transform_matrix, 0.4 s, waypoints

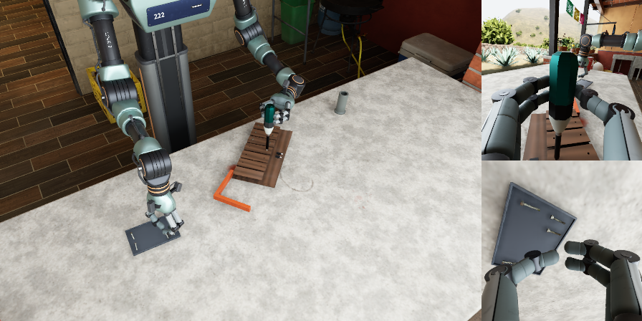R 601 -338 47, 18 -12 -98, 89 44 11, 6, tips 0 -12 129, 12 11 131, -12 11 131. L 460 143 174, 49 -87 7, -87 -49 1, 27, tips 0 23 145, 12 -21 146, -12 -21 146. Base. Camera 1252 -496 964, -59 39 -70, 55 84 0
right matrix: -0.420 0.889 0.181 0.601 0.888 0.444 -0.119 -0.338 -0.186 0.111 -0.976 0.047; gripper: 0.006; thumb: 0.000 -0.012 0.129; index: 0.012 0.011 0.131; middle: -0.012 0.011 0.131
left matrix: -0.025 -0.869 0.493 0.460 0.066 -0.494 -0.867 0.143 0.998 0.010 0.070 0.174; gripper: 0.027; thumb: 0.000 0.023 0.145; index: 0.012 -0.021 0.146; middle: -0.012 -0.021 0.146
base: 0.000 0.000 0.000

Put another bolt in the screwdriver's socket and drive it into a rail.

left matrix: -0.023 -0.869 0.494 0.461 0.063 -0.495 -0.867 0.143 0.998 0.012 0.066 0.168; gripper: 0.012; thumb: 0.000 -0.004 0.134; index: 0.012 0.003 0.137; middle: -0.012 0.000 0.137
